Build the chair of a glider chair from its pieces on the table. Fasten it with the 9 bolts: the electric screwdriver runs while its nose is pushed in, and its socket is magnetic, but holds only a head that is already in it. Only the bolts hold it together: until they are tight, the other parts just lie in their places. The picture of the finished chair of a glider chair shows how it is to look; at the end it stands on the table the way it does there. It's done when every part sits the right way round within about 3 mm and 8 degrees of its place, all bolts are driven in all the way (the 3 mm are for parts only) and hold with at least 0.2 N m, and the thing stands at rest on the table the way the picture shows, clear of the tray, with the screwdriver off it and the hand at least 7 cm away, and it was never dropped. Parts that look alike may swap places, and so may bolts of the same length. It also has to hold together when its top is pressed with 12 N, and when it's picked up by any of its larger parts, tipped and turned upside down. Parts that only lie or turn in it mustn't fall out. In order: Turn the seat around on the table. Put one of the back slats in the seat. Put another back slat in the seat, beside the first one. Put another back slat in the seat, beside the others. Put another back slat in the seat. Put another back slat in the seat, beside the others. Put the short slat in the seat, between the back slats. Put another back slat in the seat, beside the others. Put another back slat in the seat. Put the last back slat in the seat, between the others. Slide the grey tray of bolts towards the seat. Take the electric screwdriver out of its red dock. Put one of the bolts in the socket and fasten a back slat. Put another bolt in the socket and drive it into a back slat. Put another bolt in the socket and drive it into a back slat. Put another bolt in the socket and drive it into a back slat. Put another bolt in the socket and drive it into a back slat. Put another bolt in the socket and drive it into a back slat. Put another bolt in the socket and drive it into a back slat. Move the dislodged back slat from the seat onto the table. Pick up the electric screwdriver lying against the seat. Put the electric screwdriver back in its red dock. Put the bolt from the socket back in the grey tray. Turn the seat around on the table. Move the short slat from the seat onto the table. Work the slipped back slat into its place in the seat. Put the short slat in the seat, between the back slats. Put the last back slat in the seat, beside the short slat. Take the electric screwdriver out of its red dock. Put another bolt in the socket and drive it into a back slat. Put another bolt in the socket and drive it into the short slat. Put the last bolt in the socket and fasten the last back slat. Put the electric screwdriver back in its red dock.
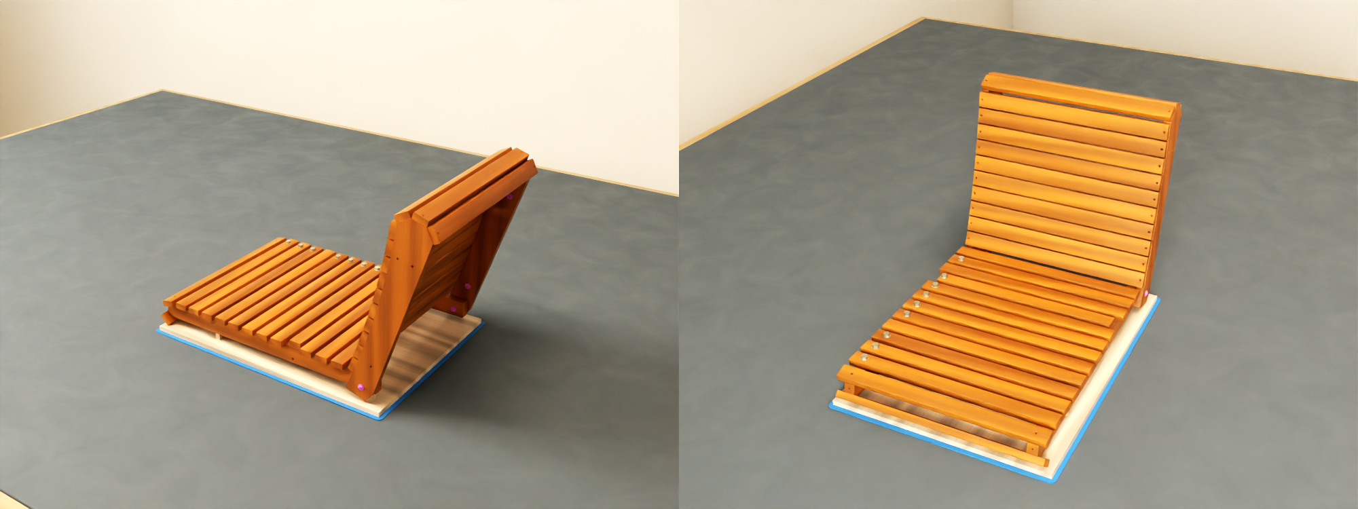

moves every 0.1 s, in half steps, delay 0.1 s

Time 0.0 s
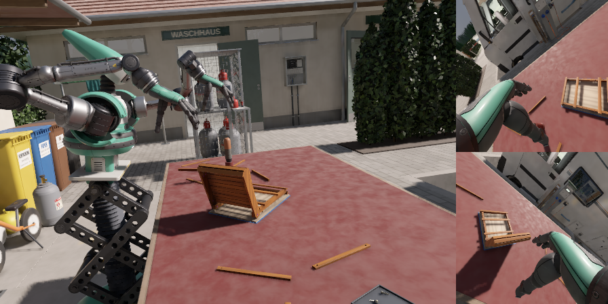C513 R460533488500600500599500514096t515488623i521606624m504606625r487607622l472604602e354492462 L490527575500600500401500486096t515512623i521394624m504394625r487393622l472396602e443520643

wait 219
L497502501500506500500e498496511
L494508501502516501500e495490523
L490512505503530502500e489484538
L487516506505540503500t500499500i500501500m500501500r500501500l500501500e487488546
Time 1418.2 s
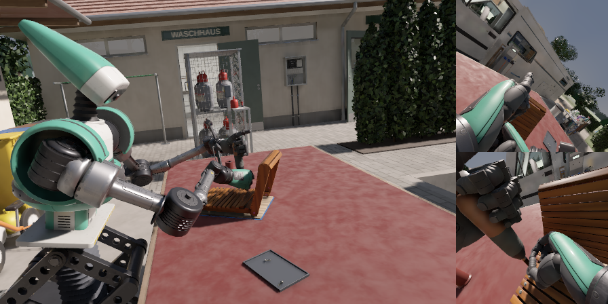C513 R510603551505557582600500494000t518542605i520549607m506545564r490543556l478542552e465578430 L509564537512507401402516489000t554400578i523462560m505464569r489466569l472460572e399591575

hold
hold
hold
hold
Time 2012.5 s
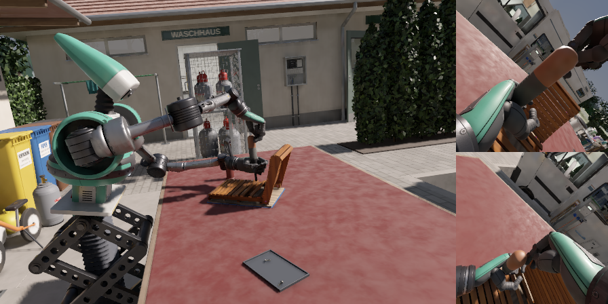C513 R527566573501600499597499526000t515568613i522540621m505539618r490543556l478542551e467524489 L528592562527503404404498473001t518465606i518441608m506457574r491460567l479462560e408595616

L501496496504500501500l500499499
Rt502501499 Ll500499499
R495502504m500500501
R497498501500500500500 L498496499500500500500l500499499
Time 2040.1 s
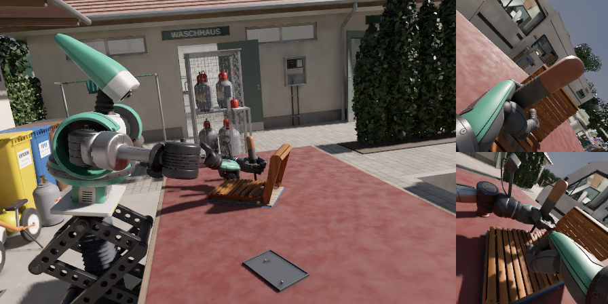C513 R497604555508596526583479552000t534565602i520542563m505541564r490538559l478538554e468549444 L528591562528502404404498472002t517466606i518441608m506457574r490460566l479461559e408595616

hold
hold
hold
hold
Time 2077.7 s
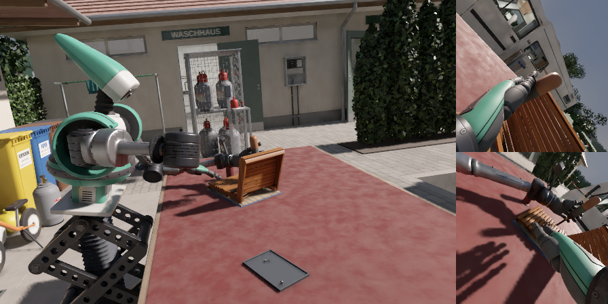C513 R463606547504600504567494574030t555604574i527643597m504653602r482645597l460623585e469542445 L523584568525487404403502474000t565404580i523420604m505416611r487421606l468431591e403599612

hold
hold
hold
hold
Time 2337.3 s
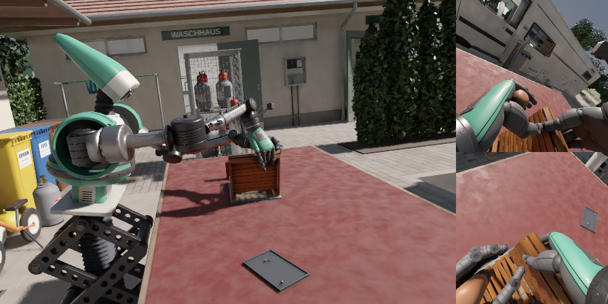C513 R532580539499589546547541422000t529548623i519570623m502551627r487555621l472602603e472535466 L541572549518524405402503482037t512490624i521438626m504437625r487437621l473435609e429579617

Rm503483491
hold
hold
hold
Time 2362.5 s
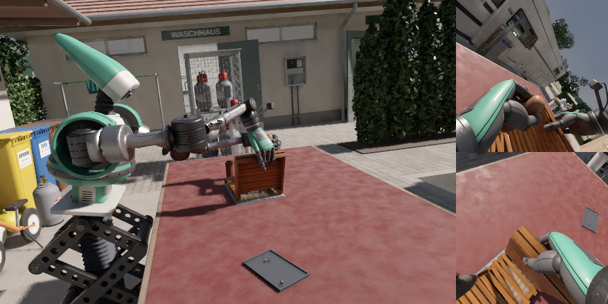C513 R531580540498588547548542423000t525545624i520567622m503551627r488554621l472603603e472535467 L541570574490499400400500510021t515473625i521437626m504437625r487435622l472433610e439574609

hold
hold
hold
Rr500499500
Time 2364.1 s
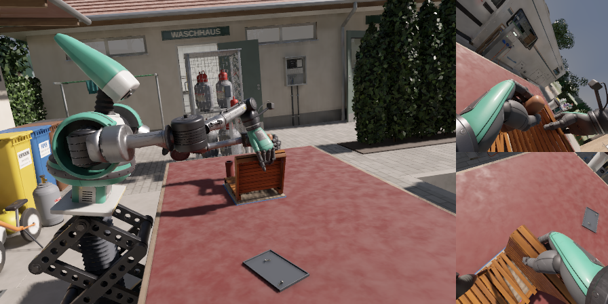C513 R531580540497588547548542423000t525545624i520567623m503551626r488554620l472603603e472535467 L541570574490499400400500510021t515473625i521437626m504437625r487435622l472432610e439574609

hold
hold
hold
Rr500502501
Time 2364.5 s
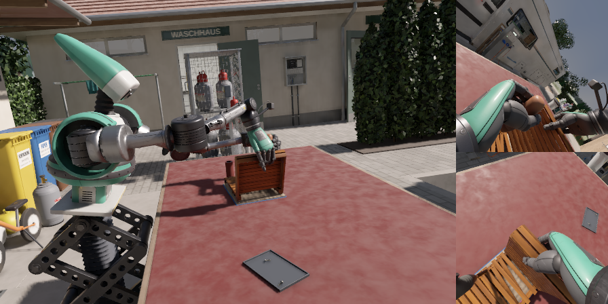C513 R531580540497588547548542423000t525546624i520566622m503552627r488552620l472603603e472535467 L541570574490499400400500510021t515474625i521437626m504437625r487435622l472432610e439574609

hold
hold
hold
Rr500498499
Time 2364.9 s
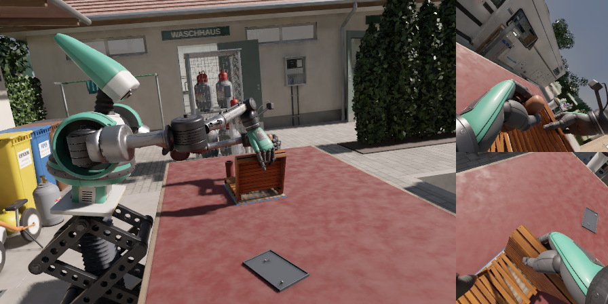C513 R531580540498588547548542423000t525546624i520567622m503552627r488555621l472603603e472535467 L541570574490499400400500510021t515473625i521437626m504437625r487435622l472432610e439574609

hold
hold
hold
hold
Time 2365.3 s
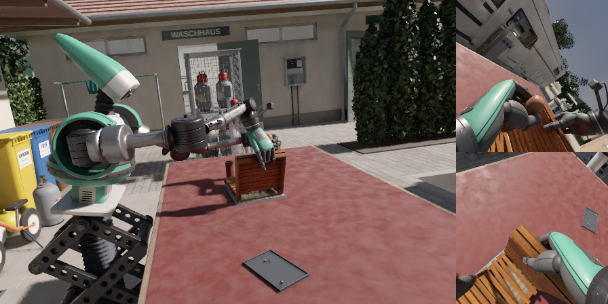C513 R532580540498589546548541423000t524546624i520566622m503553627r488553620l472603603e472535467 L541570574490499400400500510021t515473625i521437626m504437625r487435622l472432610e439574609

hold
hold
hold
hold
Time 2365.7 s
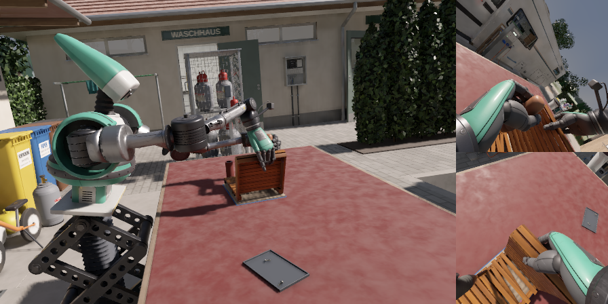C513 R531580540498588547548542423000t524546624i520566622m503553627r488553620l472603603e472535467 L541570574490499400400500510021t515473625i521437626m504437625r487435622l472432610e439574609

hold
hold
hold
hold
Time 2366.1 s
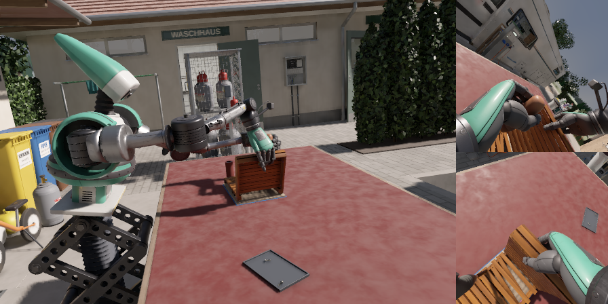C513 R531580540498589546548542423000t524546624i520566622m503553627r488553620l472603603e472535467 L541570574490499400400500510021t515473625i521437626m504437625r487435622l472432610e439574609

hold
hold
hold
hold
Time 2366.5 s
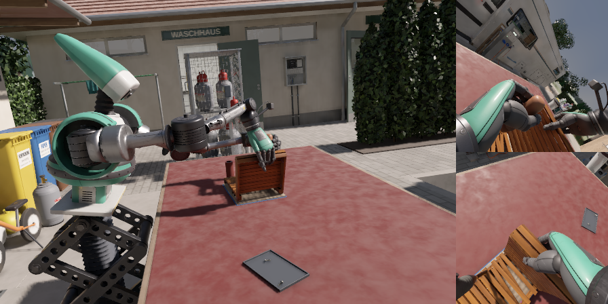C513 R532580540498589546548541423000t524546624i520567622m503553627r488553620l472603603e472535467 L541570574490499400400500510022t515474625i521437626m504437625r487435622l472432610e439574609

hold
Rt498542473
hold
hold
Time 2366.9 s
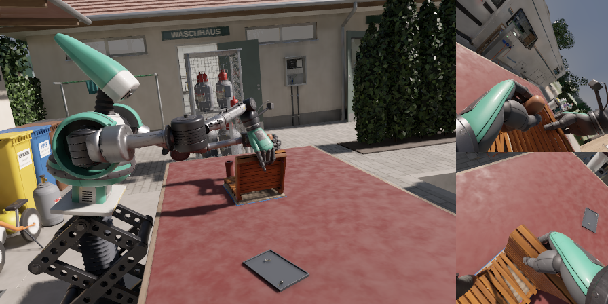C513 R532580540498588547548542423000t524546624i520567622m503553627r488553620l472603603e472535467 L541570574490499400400500510021t515473625i521437626m504437625r487435622l472432610e439574609

Rm502483491
Rm503481491
Rm502481490
hold
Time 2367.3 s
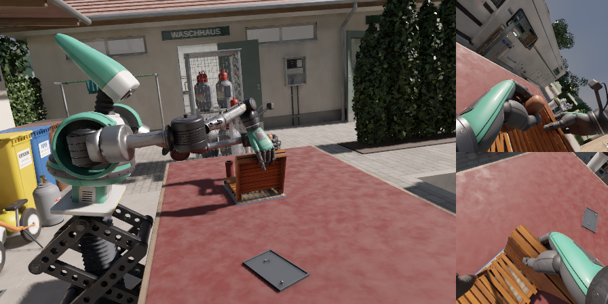C513 R532580540498588547548542423000t524545624i520566622m503553627r488553620l472603603e472535467 L541570574490499400400500510021t515473625i521437626m504437625r487435622l472432610e439574609

hold
hold
hold
hold
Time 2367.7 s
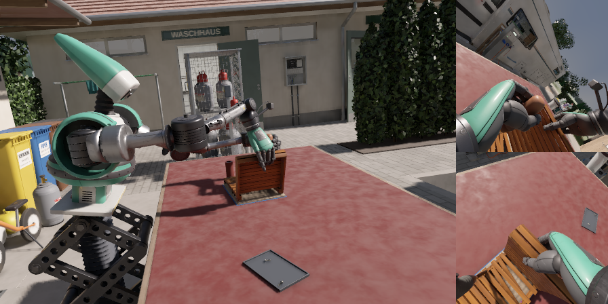C513 R531580540498589546548541423000t524545624i520567623m504553627r488553620l472603603e472535467 L541570574490499400400500510021t515473625i521437626m504437625r487435622l472433610e439574609

hold
hold
L507500497
L515502495
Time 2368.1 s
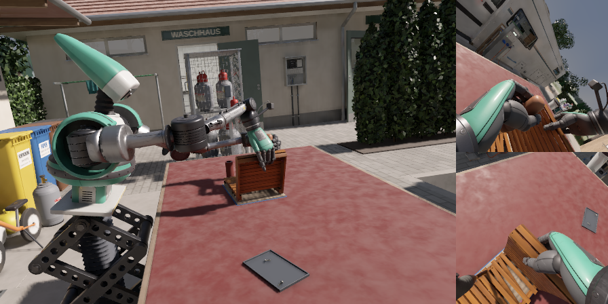C513 R531580540498589546548542423000t524545624i520566622m504553627r488553620l472603603e472535467 L541570574490499400400500510021t515473625i521437626m504437625r487435622l472432610e439574609

Rm502481490 L517502489
Rt498541472m501485491 L516500487
Rt498542472m502483490 L514500483
Rt498542473m502481490 L513498477
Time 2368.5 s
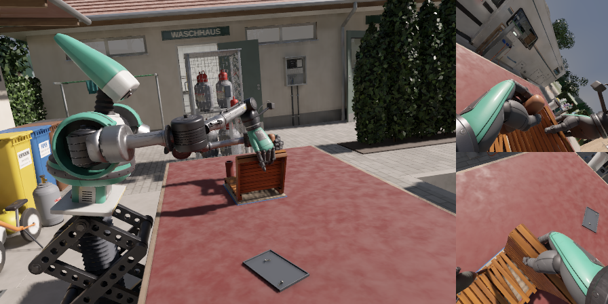C513 R531579540497588547548543423000t525546624i520567622m504553627r488553620l472603603e472535467 L544570572490499400400500510021t516473625i521437626m504437625r487437621l473435609e442571607

L509500468
Rm502482491 L507500457
L501500443e494516494
L496500437
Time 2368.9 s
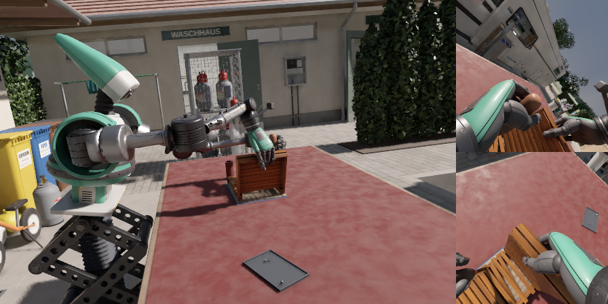C513 R531580540498588547548542423000t525546624i520567622m503551626r488553620l472603603e472535467 L546570567491499400400500509019t515472625i521437626m504437625r487437621l473435609e443571604

L494500455
L496500476
hold
hold
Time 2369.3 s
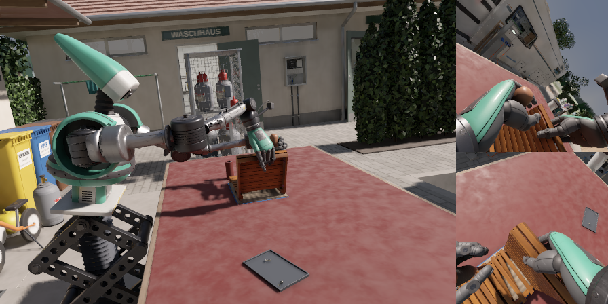C513 R532580540498588547548542423000t526547624i520568623m503551626r488553620l472603603e472535467 L545570558491500400400500509020t515472625i521437626m504437625r487437621l473435609e441575604

Rm502483492
hold
hold
hold
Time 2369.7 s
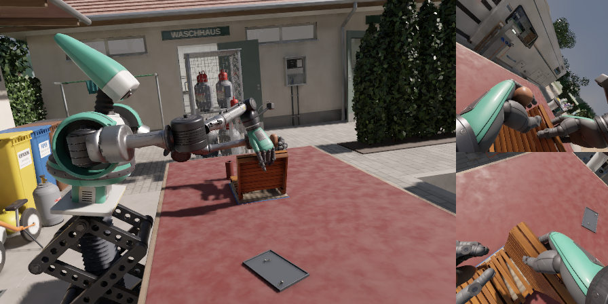C513 R532580539498588547548542423000t526547624i520568623m504551626r488553620l472603603e472535467 L545570558491500400400499509026t514478625i521437626m504437625r487437621l473435609e441575604

Rm502482490
Rm502484491
Rm502482491
hold
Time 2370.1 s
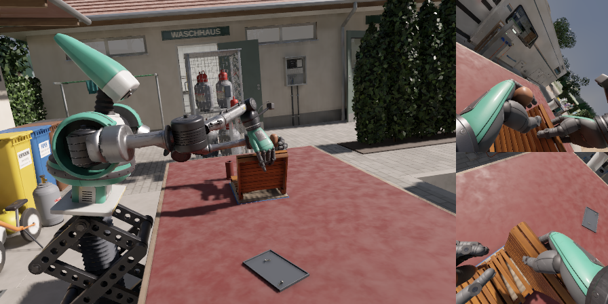C513 R532580540498588547548543423000t526547624i519569623m503551626r488553620l472603603e472535467 L545570558491500400400499509024t515476625i521437626m504437625r487437621l473435609e441575604

hold
Rm502485491
Rm503482490
Rm502484491
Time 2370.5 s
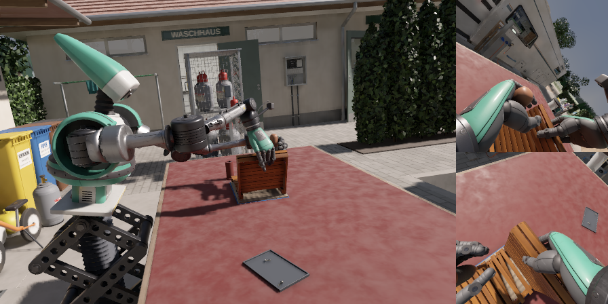C513 R532580540498588547548542423000t527546624i519569623m503552627r488553620l472603603e472535467 L545570558491500400400499509023t515475625i521437626m504437625r487437621l473435609e441574604

Rt495540474
hold
Rt495541474m503483492
Rm503484492 L498500496
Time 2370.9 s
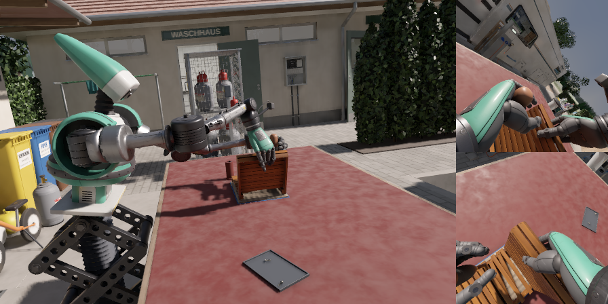C513 R532580540498588547548542423000t527547624i519570623m503550626r487554621l472603603e472535467 L545570558491500400400499509025t514477625i521437626m504437625r487437621l473435609e441574604

L493500486
Rm503483491 L488500475
Rt496541474r501497499 L484500470
Ri501485497m503484492 L483500472
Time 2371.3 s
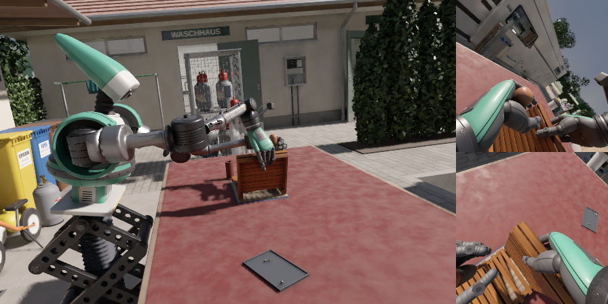C513 R532580539498588547548542423000t527546624i519570623m502550626r487556621l472603603e472535467 L544570557491500400400499509026t514478625i521437626m504437625r487437621l473435609e440576604

Rm503483491 L480498472
L475498472
Rm503484491 L474498474
Rt497539473i501486498m503486491 L475498476
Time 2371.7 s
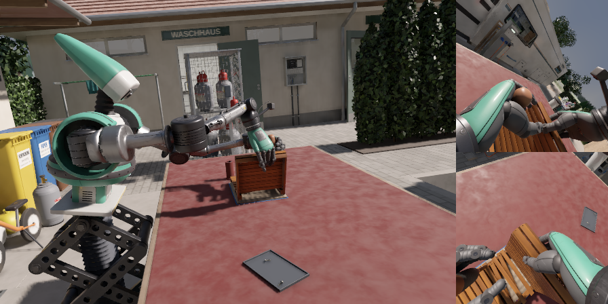C513 R532580539498588547547542422000t525547624i519569622m502552627r487555621l472603603e472535466 L542570555491503400400500510037t513489624i521437626m504437625r487437621l471436609e438578606

Rt498540474m504481490 L474498478
L475498479
L480498480
L485498478t503473501
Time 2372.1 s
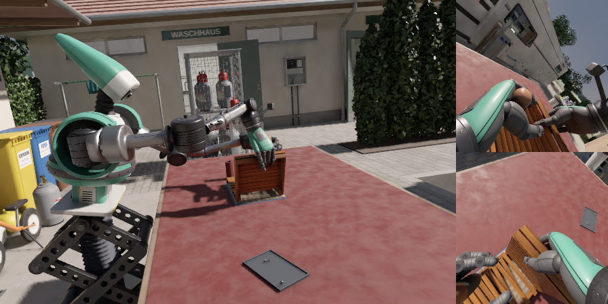C513 R532580538498588547547542422000t523547624i519569623m501554628r487556621l471603603e472535466 L538570555490504401400501510043t512495624i521437626m504437625r487437621l470436609e435580608

Rr501495498
Rm504483490
Rm504480489
L493498481
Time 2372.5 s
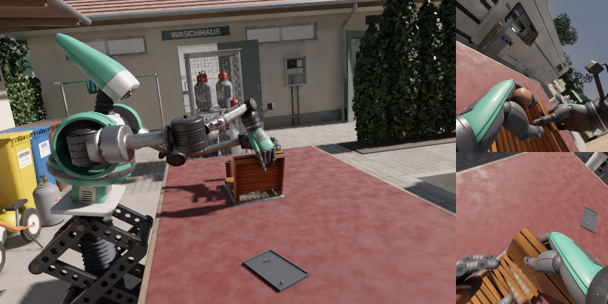C513 R532580538498588547547542422000t523547624i519569623m501553628r487556621l471603603e472535466 L537570555490505401400499510044t511496624i521437626m504437625r487437621l472435609e434580609

Rm504482490
Rr501500500
Rm503479490 Lt504473500
Rm503481491
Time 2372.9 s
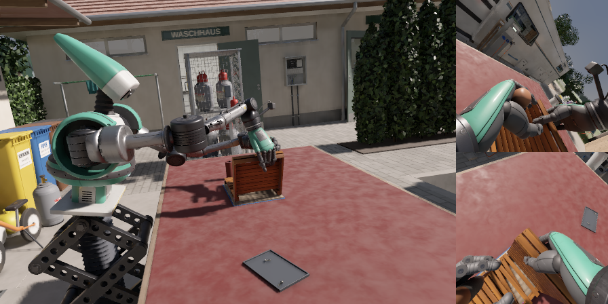C513 R532580538498588547547543423000t523548624i519571623m502555627r487553620l472603603e472535466 L537570554491504400400498509042t511494624i521437626m504437625r487437621l471436609e434581609

Rm503480490r501497499
hold
hold
Lt503479500
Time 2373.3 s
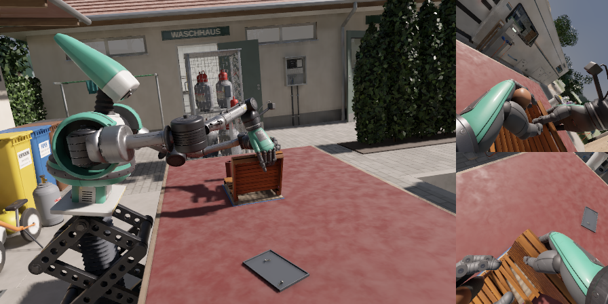C513 R532580538498588547547542423000t524548624i519569623m504555628r488552620l472602603e472535466 L537570554491503400400498509037t512490624i521437626m504437625r487437621l471436609e434581609

Rm501480490 Lt503478500
Rm501481490
Rt498540473m501483490
Rt498540474m502478490
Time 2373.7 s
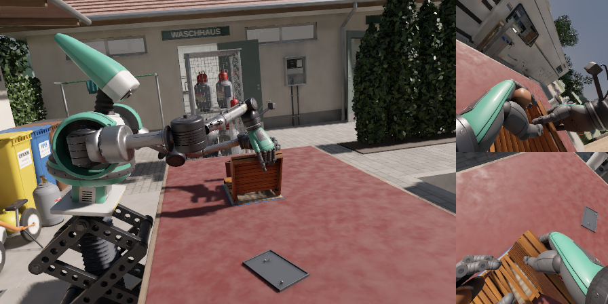C513 R532579538498588548547543423000t524548624i519570623m504555627r489552619l472602603e472535466 L537570554491503400400499509041t512493623i521437626m504437625r487437621l472436609e433581609

Rm502478490
Lt503476501
Rr500501500
Lt503476501
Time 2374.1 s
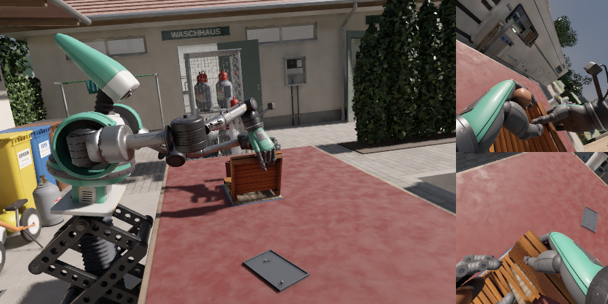C513 R532580538499588547547542422000t524548624i519570623m502555628r488552619l472602603e472535466 L537570554491503400400499509040t512493624i521437626m504437625r487437621l472436609e434581609

Rt498540473m503482490r500497499
Rt498540474m504480490r500497499 Lt503479500
hold
Lt503475500
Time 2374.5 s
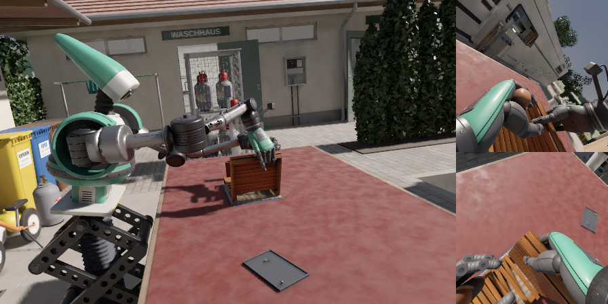C513 R532580538498588547547542422000t525547624i519570623m503554627r488553619l472602603e472535466 L537569554491503400400499509040t512492624i521437626m504437625r487437621l471436609e434581609

Rm503482490
Rm504480490r501498500 Lt503474500
Lt503475500
hold
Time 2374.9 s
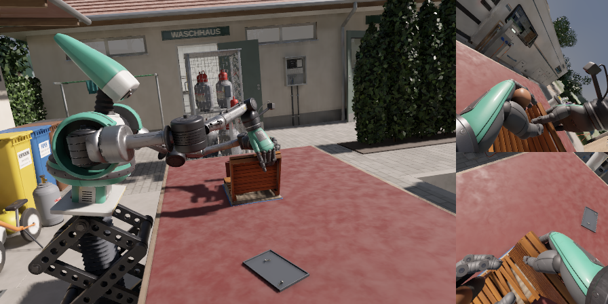C513 R532580538498588547547542423000t525548624i519570623m503554627r488553619l472603603e472535466 L537569554491502400400499509043t512495624i521437626m504437625r487437621l472435609e433581609

Rm503482490r500502501
Rm503480489
Rm503480490
Rt497539474m503484491r501497499 Lt503475500
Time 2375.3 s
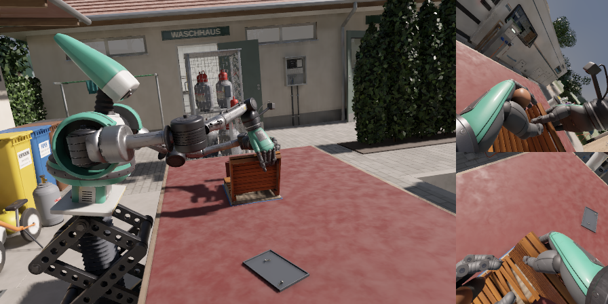C513 R532580538499588547547542423000t525548624i519571623m502554627r487555621l472602603e472535466 L537569554491502400400500509038t512490624i521437626m504437625r487437621l472436609e434581609

Rt497540474m502480491r500499499 Lt502481500
Rm503482491
Rr501497499 Lt502480500
Rm503480489r501497499
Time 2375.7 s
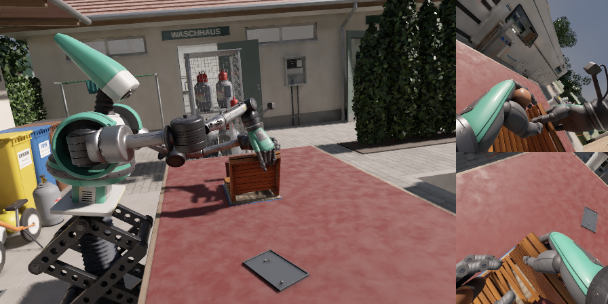C513 R532579538499588547547542423000t525548623i519571623m503554627r488555620l472602603e472535466 L537569554491502400400499509038t512490625i521437626m504437625r487437621l472435609e433581609

Rm504481490
hold
Lt504476500
hold
